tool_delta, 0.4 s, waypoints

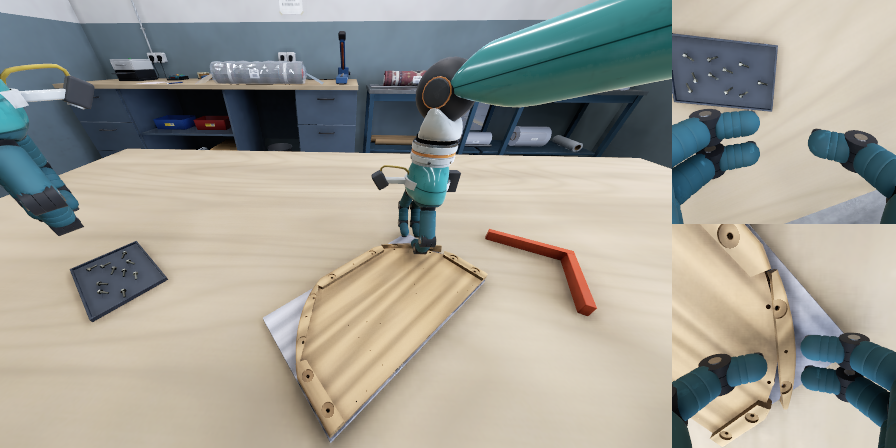R 139 266 310, 0 100 -6, 5 6 100, 21, tips 0 -19 129, 12 18 131, -12 18 131. L -296 142 200, 0 100 0, 82 0 -58, 30, tips 0 24 130, 12 -23 131, -12 -23 131. Base. Head 3 36. Camera 292, 0 59 81, 100 0 0

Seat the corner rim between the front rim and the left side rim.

R501501505520500499497t500502500i500498499m500498500 L500500500t500500500i500500500m500500500 E499500
